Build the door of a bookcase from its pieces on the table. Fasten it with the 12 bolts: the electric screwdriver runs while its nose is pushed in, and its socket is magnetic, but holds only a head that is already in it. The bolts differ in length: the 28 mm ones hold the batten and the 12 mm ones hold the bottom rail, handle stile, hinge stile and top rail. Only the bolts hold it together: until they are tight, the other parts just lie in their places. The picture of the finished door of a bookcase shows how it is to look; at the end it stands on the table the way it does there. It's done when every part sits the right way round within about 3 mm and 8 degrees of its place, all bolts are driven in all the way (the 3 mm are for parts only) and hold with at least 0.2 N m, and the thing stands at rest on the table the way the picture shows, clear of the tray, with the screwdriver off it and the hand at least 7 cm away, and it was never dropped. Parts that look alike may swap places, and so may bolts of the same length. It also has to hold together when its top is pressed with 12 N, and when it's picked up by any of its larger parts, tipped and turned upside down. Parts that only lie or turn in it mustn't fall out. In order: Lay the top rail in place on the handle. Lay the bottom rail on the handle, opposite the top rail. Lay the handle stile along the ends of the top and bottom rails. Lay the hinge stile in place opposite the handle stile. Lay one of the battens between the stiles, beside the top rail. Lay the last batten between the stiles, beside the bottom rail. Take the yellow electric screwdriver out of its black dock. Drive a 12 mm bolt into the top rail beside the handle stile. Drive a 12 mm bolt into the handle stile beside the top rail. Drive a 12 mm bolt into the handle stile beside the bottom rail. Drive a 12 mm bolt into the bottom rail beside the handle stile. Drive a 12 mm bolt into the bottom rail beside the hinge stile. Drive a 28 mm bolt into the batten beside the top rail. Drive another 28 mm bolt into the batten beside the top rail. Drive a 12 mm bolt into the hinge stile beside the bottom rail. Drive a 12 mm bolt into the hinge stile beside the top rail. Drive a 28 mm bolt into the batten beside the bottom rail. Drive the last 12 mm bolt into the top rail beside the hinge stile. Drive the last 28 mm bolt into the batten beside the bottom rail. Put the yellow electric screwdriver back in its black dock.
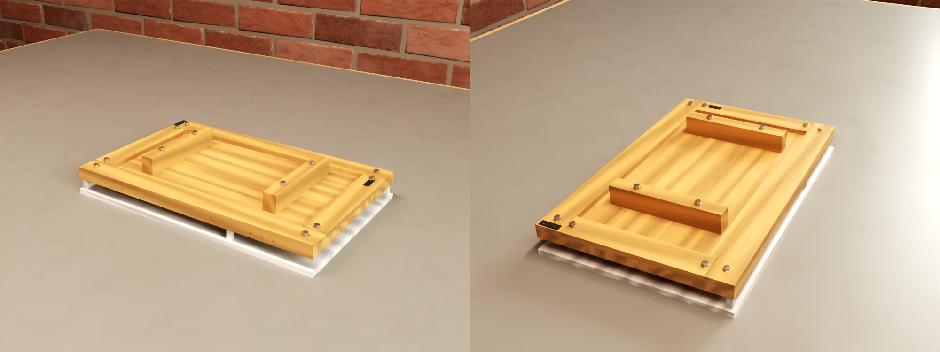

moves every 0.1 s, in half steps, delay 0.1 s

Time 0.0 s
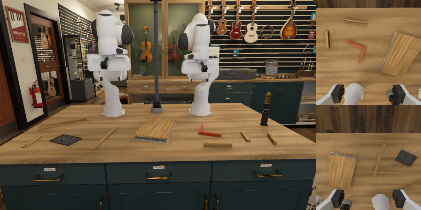C515 R444530469500600500400500499080e415455583 L559537497500600500400500499080e583453611

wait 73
R492506501500500500464 L504510501500496500464
R476516503 L511528501500490500500
R452530507 L519554500500482500500
R431544507 L528578502500474500500
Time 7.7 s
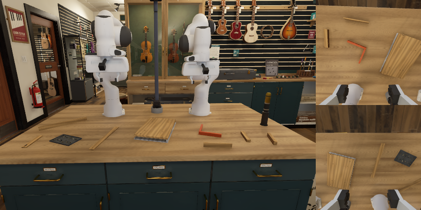C515 R437535470500600500400500499044e415455584 L562545497500600500401500489045e583453609

R414554508 L536596501500468500500
R409558510 L540604500500466500500
R409558510 L539604498498466501500
R409560510 L534598495497468499500
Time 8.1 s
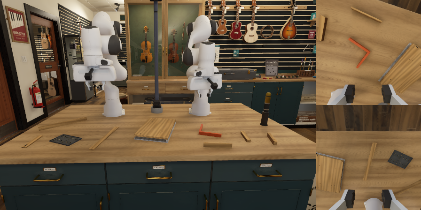C515 R420545471500600500400500499044e412455584 L569564497500600501405500468044e584453599

R409562512 L532586496499472498500
R409562512 L527568498500478500500
R407562512 L521550500498482501500
R409560510 L511530501498490501500
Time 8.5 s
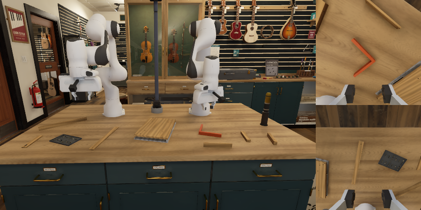C515 R398560474500600500400500499044e409456581 L575580497500600501413500450044e587455587

R409560510 L506516500498496501500
R409562512 L502506499499498498500
R408564514
R408564514 L500498500500500500500
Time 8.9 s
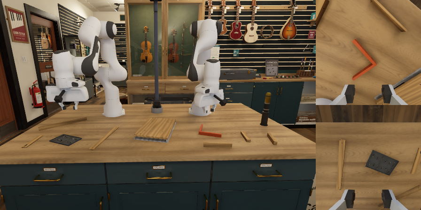C515 R381572476500600500400500499044e405458574 L576581497500600500414500449044e587455586

R409562512 L500500500
R409560510
R406558509
R404556509
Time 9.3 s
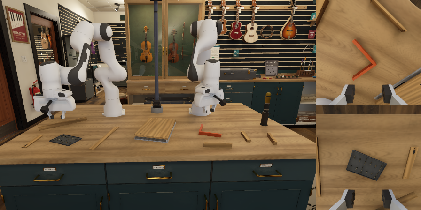C515 R361585479500600500400500499044e399463564 L575581497500600500414500449044e587455586

R402556510
R403556512
R406552513
R407544512498502501500
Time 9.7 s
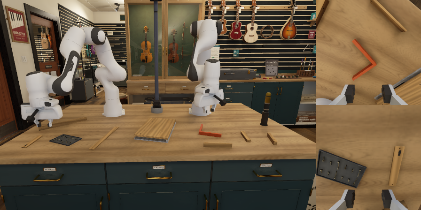C515 R340597481500600500400500499044e391471555 L575581497500600500414500449044e587455586

R417536509
R432528509
R452520507
R470510503
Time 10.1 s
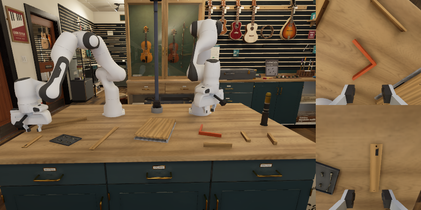C515 R325604484501600500400501500044e383477551 L576581497500600500414500449044e587455586

R485504500
hold
hold
hold
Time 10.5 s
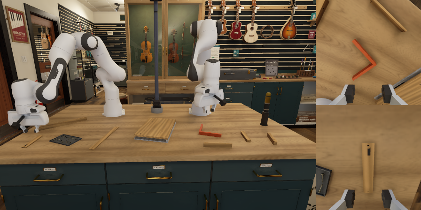C515 R323604484500600500400500500044e382478551 L576581497500600500414500449044e587455586

R500500500
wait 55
R501508497
R500524494
R501540491
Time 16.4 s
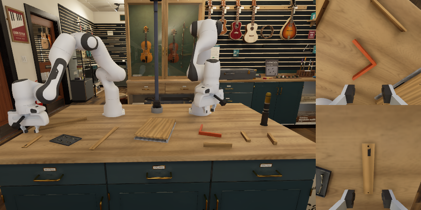C515 R323607483500600500400500500044e382479550 L576581497500600500414500449044e587455586

R500542494
R500538494
R499530496
R501524497
